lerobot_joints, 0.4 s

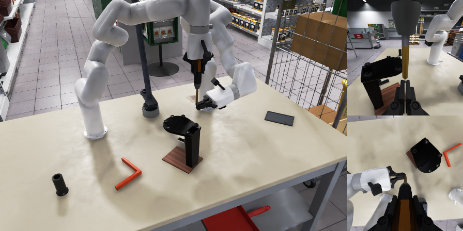R joints -81 -32 110 61 30 104 45, 355 127 410, 1 -1 -100, -9 -100 1, 30. L joints 106 21 -120 155 82 105 31, 356 148 223, 0 -98 -18, -100 0 0, 2. Camera 1282 -328 856, -78 29 -55, 36 93 -3
{"right_j1.pos": -80.8, "right_j2.pos": -31.9, "right_j3.pos": 109.5, "right_j4.pos": 61.5, "right_j5.pos": 30.4, "right_j6.pos": 104.4, "right_j7.pos": 45.4, "right_grip.pos": 34, "left_j1.pos": 106.4, "left_j2.pos": 20.9, "left_j3.pos": -120.1, "left_j4.pos": 154.8, "left_j5.pos": 81.8, "left_j6.pos": 104.6, "left_j7.pos": 31.3, "left_grip.pos": 2}

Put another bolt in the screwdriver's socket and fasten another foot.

{"right_j1.pos": -82.0, "right_j2.pos": -28.7, "right_j3.pos": 114.6, "right_j4.pos": 62.8, "right_j5.pos": 26.8, "right_j6.pos": 102.7, "right_j7.pos": 22.7, "right_grip.pos": 23, "left_j1.pos": 106.5, "left_j2.pos": 21.0, "left_j3.pos": -120.2, "left_j4.pos": 154.8, "left_j5.pos": 81.9, "left_j6.pos": 104.6, "left_j7.pos": 31.3, "left_grip.pos": 0}
